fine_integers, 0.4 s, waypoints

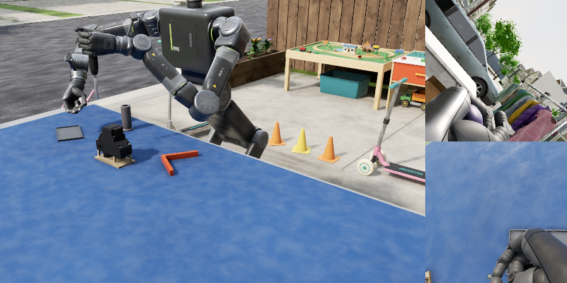R 484 -165 868, 6 84 -55, 74 -41 -54, 0, tips 18 40 106, 19 53 108, 7 43 69, -10 41 62, -21 40 55. L 538 -58 1176, 42 -90 11, -89 -43 -13, 0, tips 35 -63 103, 20 -36 69, 6 -35 69, -10 -31 64, -22 -33 58. Base. Camera 1397 1328 1423, -69 -62 -38, -66 75 0
48449,-16530,86840,-20271,-8560,-5423,0,1771,3991,10595,1900,5267,10767,655,4319,6868,-954,4070,6187,-2114,3995,5539,53834,-5843,117562,13922,-10185,16777,0,3546,-6327,10299,1972,-3631,6910,577,-3474,6915,-965,-3107,6444,-2231,-3273,5838,0,0,0

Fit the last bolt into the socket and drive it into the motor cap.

48387,-16139,87484,-18662,-9275,-5814,0,1776,4093,10561,1965,5072,10633,651,4330,6893,-960,4067,6198,-2064,3982,5478,53020,-8009,118086,13767,-10439,16511,0,3479,-6560,10225,2100,-4539,5519,543,-4467,6056,-1096,-4114,5445,-2308,-4174,4837,-3,8,-2
